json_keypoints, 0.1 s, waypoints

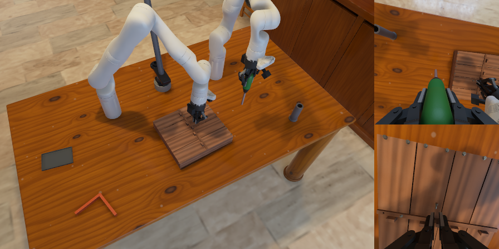R 376 23 865, 2 -7 -100, 97 24 0, 8. L 419 261 1072, 0 -2 -100, 17 -98 2, 37. Camera 1078 -391 1966, -51 27 -82, 45 89 1
{"right": {"points": [373.3, 31.6, 985.1, 362.4, 19.8, 865.4, 389.5, 26.6, 865.5]}, "left": {"points": [419.2, 263.1, 1191.7, 423.8, 233.3, 1072.1, 414.0, 289.1, 1071.3]}}

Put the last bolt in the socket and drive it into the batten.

{"right": {"points": [372.8, 33.4, 976.7, 361.3, 21.8, 856.9, 389.4, 28.7, 857.1]}, "left": {"points": [419.2, 262.9, 1192.9, 420.7, 251.3, 1073.1, 417.2, 271.0, 1072.8]}}
